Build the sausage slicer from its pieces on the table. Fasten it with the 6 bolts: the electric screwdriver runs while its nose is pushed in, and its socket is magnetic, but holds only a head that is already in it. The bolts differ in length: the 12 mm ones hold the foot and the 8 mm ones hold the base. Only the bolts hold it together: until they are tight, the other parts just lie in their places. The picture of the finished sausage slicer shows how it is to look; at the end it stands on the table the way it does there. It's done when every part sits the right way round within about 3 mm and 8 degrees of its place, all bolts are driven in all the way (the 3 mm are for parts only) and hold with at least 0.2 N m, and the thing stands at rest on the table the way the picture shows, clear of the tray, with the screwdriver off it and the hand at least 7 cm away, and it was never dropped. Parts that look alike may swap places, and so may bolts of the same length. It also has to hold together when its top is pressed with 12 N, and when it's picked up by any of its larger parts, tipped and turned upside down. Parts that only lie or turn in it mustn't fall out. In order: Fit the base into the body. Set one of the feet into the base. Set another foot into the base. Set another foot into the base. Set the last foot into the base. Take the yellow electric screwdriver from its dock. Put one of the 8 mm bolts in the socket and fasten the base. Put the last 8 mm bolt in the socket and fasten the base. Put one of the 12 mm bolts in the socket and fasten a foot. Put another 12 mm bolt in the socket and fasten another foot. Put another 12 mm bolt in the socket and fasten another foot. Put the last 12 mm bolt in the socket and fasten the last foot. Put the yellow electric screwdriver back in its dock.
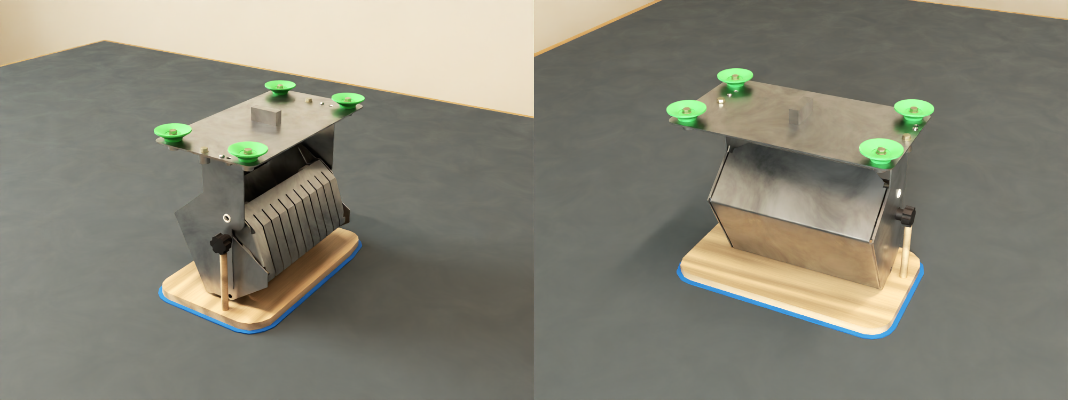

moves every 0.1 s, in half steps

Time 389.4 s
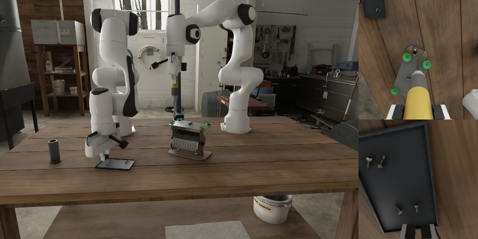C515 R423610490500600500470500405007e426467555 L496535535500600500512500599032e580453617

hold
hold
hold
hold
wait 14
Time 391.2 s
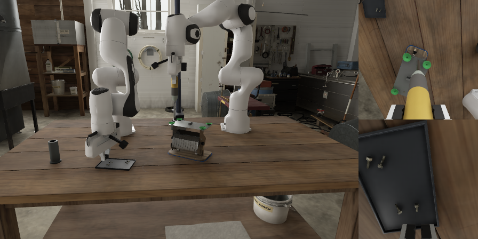C515 R423610490500600500470500405007e426467555 L496535535500600500512500599032e580453617

L500504500
L502510498
L502514498
L502514498
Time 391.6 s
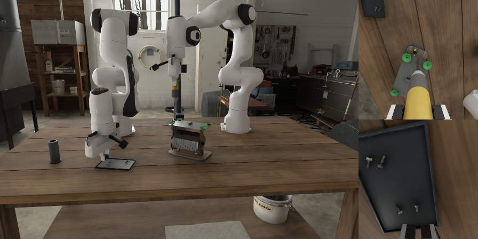C515 R423610490500600500470500405007e426467555 L496537535500600500512500599032e580454617

L500512498
L500508498
L500506500
L500504500
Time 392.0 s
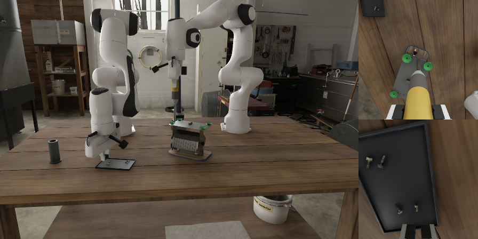C515 R423610490500600500470500405007e426467555 L496539535500600500512500599032e579454616

hold
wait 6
L500498498
L500494498
L500496498
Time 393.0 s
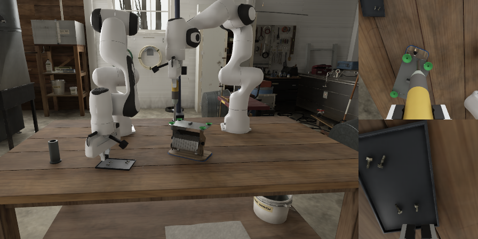C515 R423610490500600500470500405007e426467555 L496539534500600500512500599032e579454616

L500500500
L500504502
L498504502
hold
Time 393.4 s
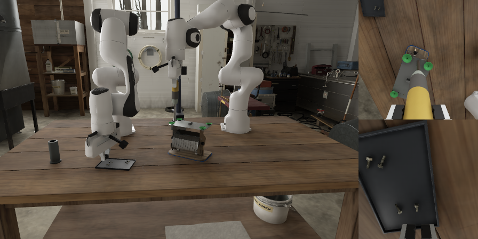C515 R423610490500600500470500405007e426467555 L496539534500600500512500599032e579454616

L500504500
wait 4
L500500498
L500496498
L500496500
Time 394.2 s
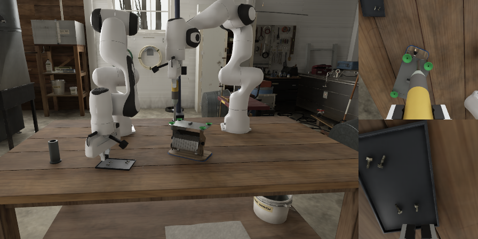C515 R423610490500600500470500405007e426467555 L496539534500600500512500599032e579454615

hold
L498498502
L498500502
L500502502
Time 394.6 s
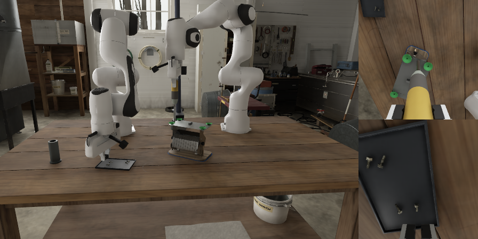C515 R423610490500600500470500405007e426467555 L496539535500600500512500599032e579454616

L502504500
hold
hold
hold
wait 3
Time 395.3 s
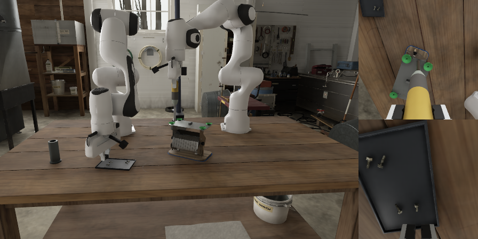C515 R423610490500600500470500405007e426467555 L496539535500600500512500599032e579454616

L498498498
L499498496
L501500494
hold
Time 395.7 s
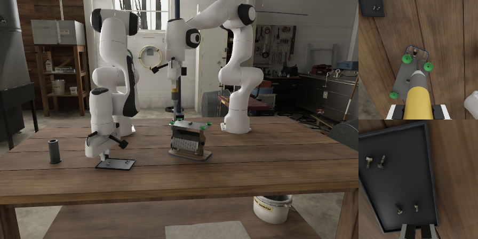C515 R423610490500600500470500405007e426467555 L496540534500600501512499599032e579454615

L500500498
L500500500
L500502500
hold
hold
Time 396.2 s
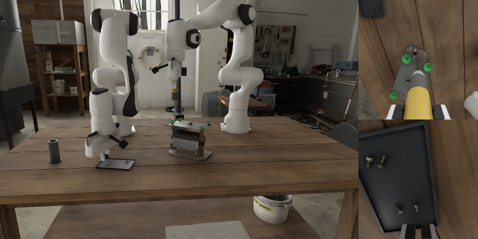C515 R423610490500600500470500405007e426467555 L496540534499600501512499599032e579454614

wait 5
L500502500
L500504500
L500504502
L501504508
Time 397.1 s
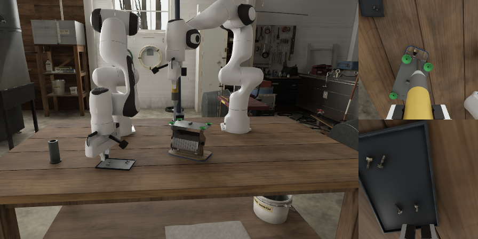C515 R423610490500600500470500405007e426467555 L496540534499600501512499599032e579454615

L502504512
L500504510
L499504504502500498500
L500502500
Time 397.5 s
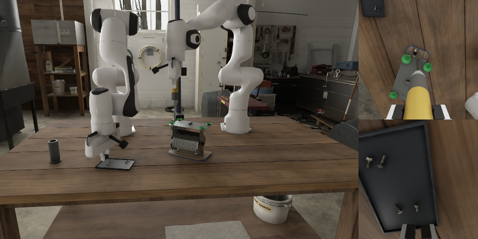C515 R423610490500600500470500405007e426467555 L496540535499600498512502599032e579454617

L500502498
L501500496
L501500496
L501500496
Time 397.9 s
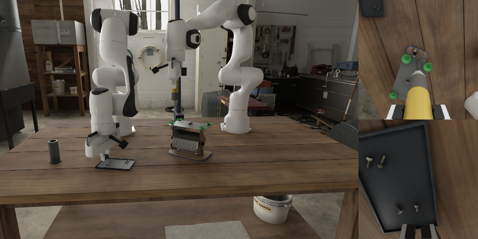C515 R423610490500600500470500405007e426467555 L496540535499600500512500599032e579454616

hold
hold
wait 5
L504502501
L506502503
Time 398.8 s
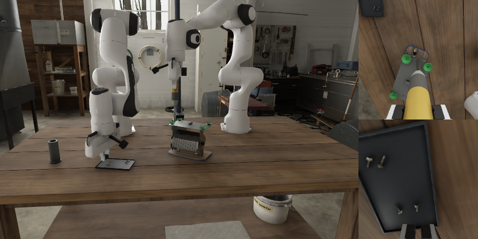C515 R423610490500600500470500405007e426467555 L496540535499600500512500599032e579454615

L506502503
hold
L496502497
L489502494
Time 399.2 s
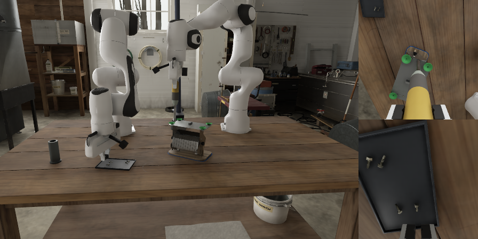C515 R423610490500600500470500405007e426467555 L497540535499600500512500599032e579454616

L489502494
hold
L498502500
L502502500
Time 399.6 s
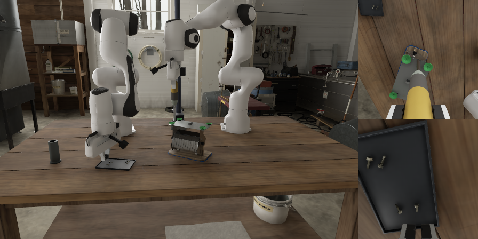C515 R423610490500600500470500405007e426467555 L496540534501600501512499599032e579454614

L504500501
L504500501
L502500500
L502500500
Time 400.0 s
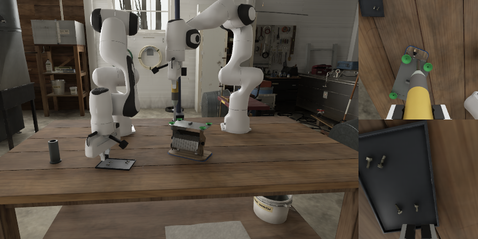C515 R423610490500600500470500405007e426467555 L496540535500600500512500599032e579454615

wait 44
L500502500
L500504500
L500508500
L500510500
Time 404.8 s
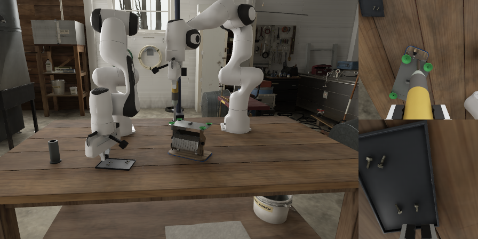C515 R423610490500600500470500405007e426467555 L496540535499600500512500599032e579454615

L500510500
L500512500
L500512500
hold
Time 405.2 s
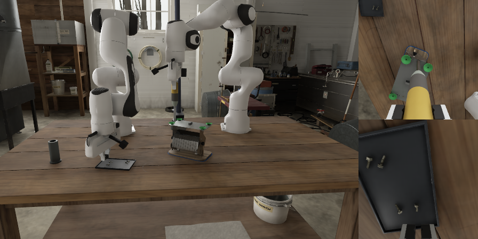C515 R423610490500600500470500405007e426467555 L496541535500600500512500599032e579454614

L500510498
hold
hold
L502510500
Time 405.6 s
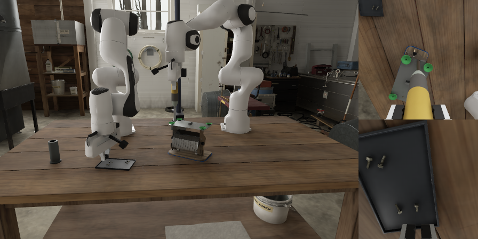C515 R423610490500600500470500405007e426467555 L496541534500600501512499599032e579454614

hold
L502512500
hold
hold
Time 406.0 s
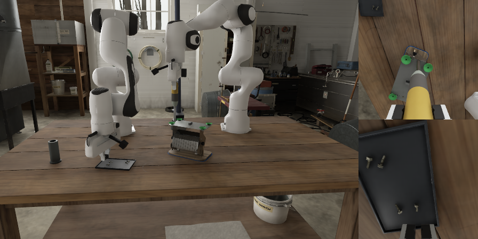C515 R423610490500600500470500405007e426467555 L496541534500600501512499599032e579454614

hold
L500512500
hold
hold
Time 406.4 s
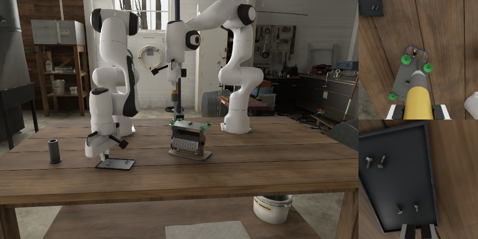C515 R423610490500600500470500405007e426467555 L496541534500600501512499599032e579454614

hold
hold
L502512500
hold
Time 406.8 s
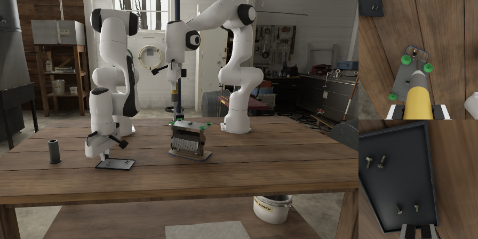C515 R423610490500600500470500405007e426467555 L496541534500600501512499599032e579454614

hold
L502512500
hold
hold
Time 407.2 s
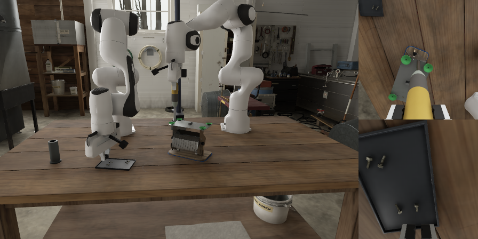C515 R423610490500600500470500405007e426467555 L496542535500600501512500599032e579454614

L502512500
hold
hold
hold
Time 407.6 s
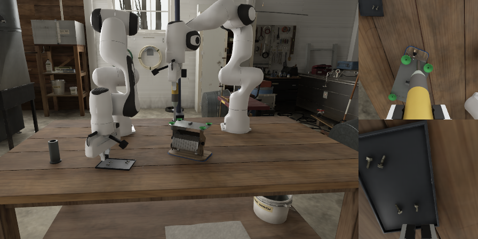C515 R423610490500600500470500405007e426467555 L496542535499600500512500599032e579454614

hold
hold
hold
hold
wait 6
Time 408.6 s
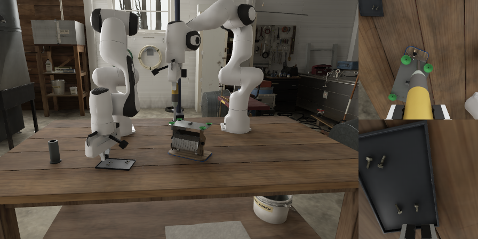C515 R423610490500600500470500405007e426467555 L496542535499600500512500599032e579454614

hold
hold
hold
hold
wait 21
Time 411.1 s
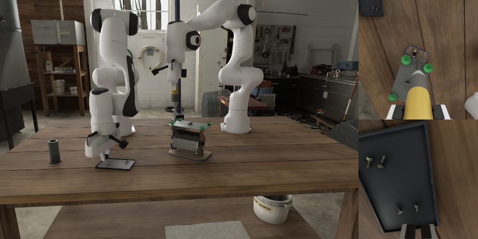C515 R423610490500600500470500405007e426467555 L496542535499600500512500599032e579454614

hold
hold
hold
hold
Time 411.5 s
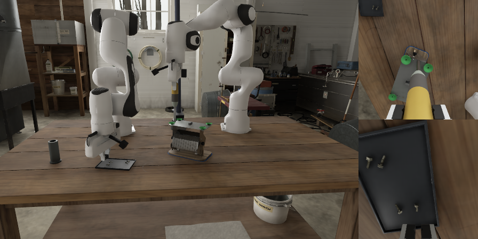C515 R423610490500600500470500405007e426467555 L496542535499600500512500599032e579454614

hold
hold
hold
hold
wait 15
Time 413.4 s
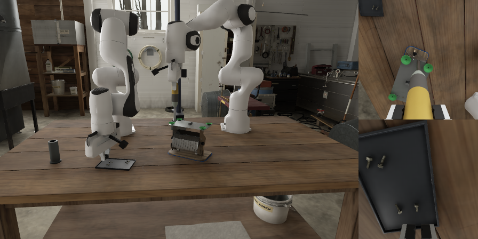C515 R423610490500600500470500405007e426467555 L496542535499600500512500599032e579454614

hold
hold
hold
hold
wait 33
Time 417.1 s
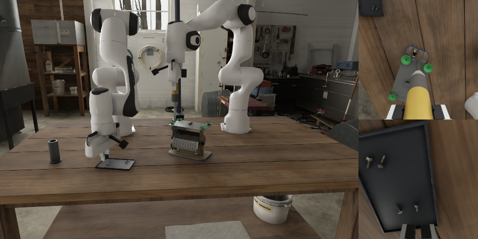C515 R423610490500600500470500405007e426467555 L496542535499600500512500599032e579454614

hold
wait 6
R500508500
R500518502
R499524504
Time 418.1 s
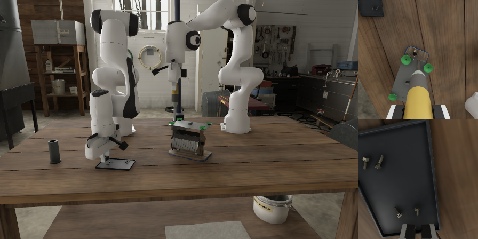C515 R423612490500600500470500405007e426468554 L496542535499600500512500599032e579454614

R500520502
R500516502
R500510502
R500506500
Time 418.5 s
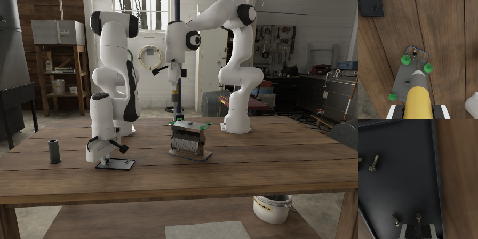C515 R423615491500600500470500405007e427470551 L496542535499600500512500599032e579454614

R502504500
R502504500
R500504500
R500504500
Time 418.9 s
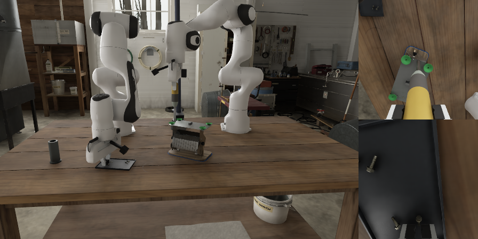C515 R423616491500600500470500405007e427471551 L496542535499600500512500599032e579454614

hold
R500502500
R500504500
hold
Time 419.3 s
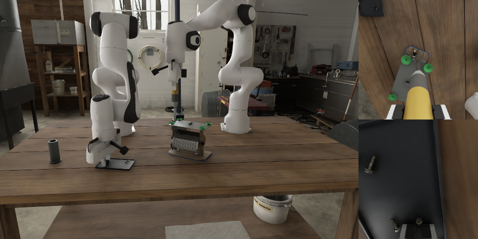C515 R423617491500600500470500405007e427471550 L496542535499600500512500599032e579454614

hold
R498500500
R498502500
hold
R500502500
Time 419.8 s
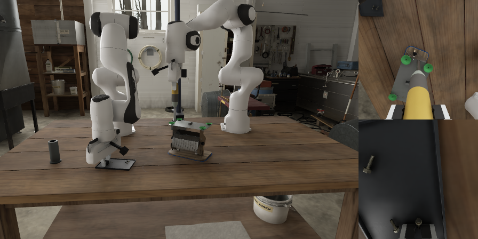C515 R423617491500600500470500405007e427472550 L496542535499600500512500599032e579454614

hold
R500502500
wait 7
R500502498
hold
hold
hold
R500500500
hold
hold
R500502500500500500497
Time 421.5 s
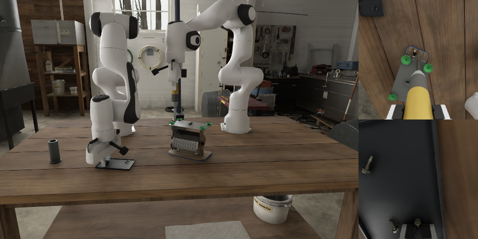C515 R423617490500600500470500405007e427472550 L496542535499600500512500599032e579454614

hold
hold
hold
hold
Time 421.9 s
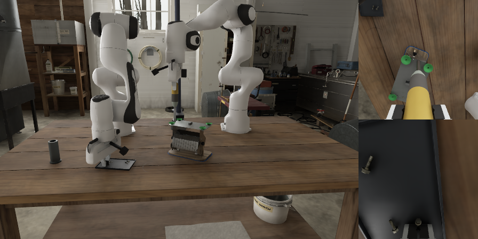C515 R423617490500600500470500405002e427472550 L496542535499600500512500599032e579454614

R500500500500500500497
hold
hold
R500500500500500500504
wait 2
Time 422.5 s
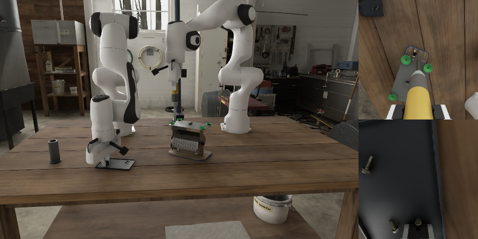C515 R423617490500600500470500405002e427472550 L496542535499600500512500599032e579454614

hold
hold
hold
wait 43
R500496500 L502506500
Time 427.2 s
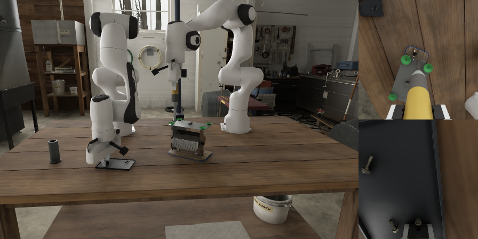C515 R423617490500600500470500405002e427472550 L496542535499600500512500599032e579454614

R502484500 L502494498
R506468501499498496500 L499474496498504498500
R515452507494494485500 L489452490498510498500
R523448518492492472500 L476434484498518500500
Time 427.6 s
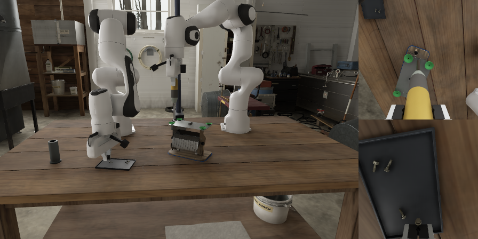C515 R424611491505600498472499404002e424467555 L496537533500600500516500599032e579454615

R534450530492490460500 L465434476500526500500
R539454535491488454500 L459440467500532500500
R544450540491488446500 L451436464500538500500
R551444545492486438500 L441428464500542500500
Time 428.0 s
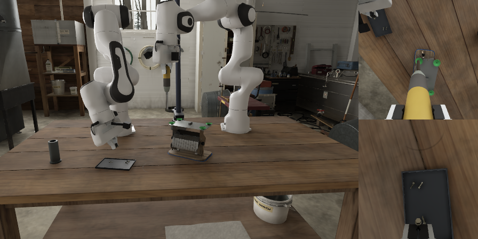C515 R432601498536593491479499402002e414460566 L487523527500600500538500592032e577455606

R558438544493482430500 L436434467500538500500
R560434542493482428500 L438452470500532500500
R558432544494482426500 L447476477500520502500
R557432548496482424500 L457496489500510502500
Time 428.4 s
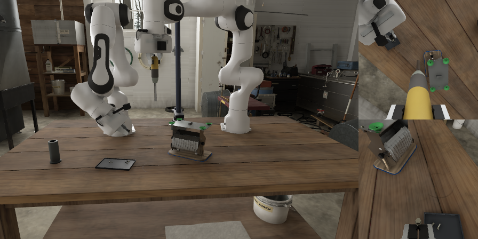C515 R447585508581559494493499400002e412456576 L473513521500600500560500580032e571459593

R557432550500482425500 L472504497
R555432547502482425500 L488502500500500500500
R554436539503484432500
R556442529503486444500
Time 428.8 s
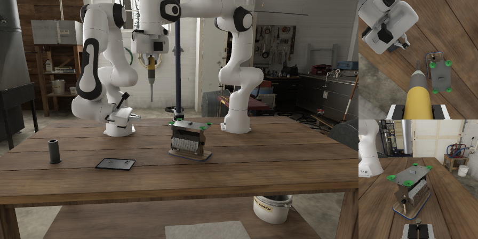C515 R459571518599514505505500400002e408458572 L471513521500600500560500580032e570460590

R557454521502490460500
R556468515502494478500
R549482510502498490500
R538490506
